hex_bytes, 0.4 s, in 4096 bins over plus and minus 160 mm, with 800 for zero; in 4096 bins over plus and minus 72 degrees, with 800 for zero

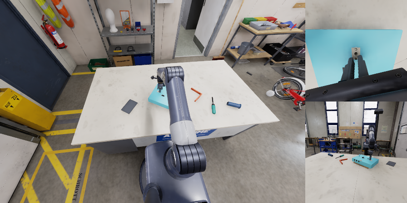R 74 756 682, 0 100 -1, 15 1 99, 12. Base. Head -6 54. Camera 843, 0 81 59, 100 0 0

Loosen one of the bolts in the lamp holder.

7FF7FD8378017FF7F2E50800800800800800
